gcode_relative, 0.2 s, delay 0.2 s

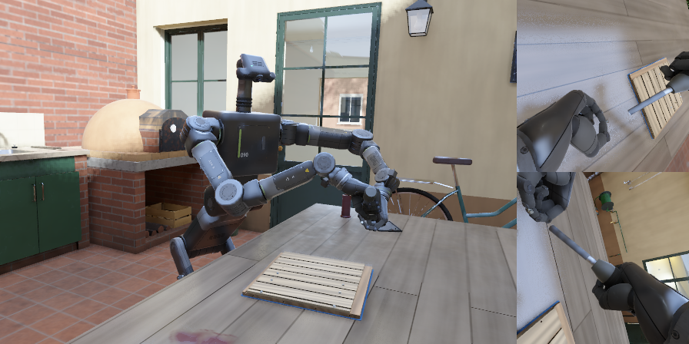R 631 34 903, 49 -14 -86, 52 84 16, 0, tips 35 63 103, 20 37 70, 6 35 70, -9 31 65, -21 29 64. L 493 166 843, -33 -86 -39, -72 -3 69, 0, tips 18 -39 106, 19 -51 108, 7 -45 63, -10 -43 56, -22 -42 51. Base. Camera 1284 -922 1198, -77 62 -14, 62 78 3

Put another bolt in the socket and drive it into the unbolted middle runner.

T1 G91 G1 X-5.4 Y7.5 Z-6.1
T2 G91 G1 X-0.2 Y0.6 Z0.0
T2 M100 (index) -0.2 0.5 -1.0
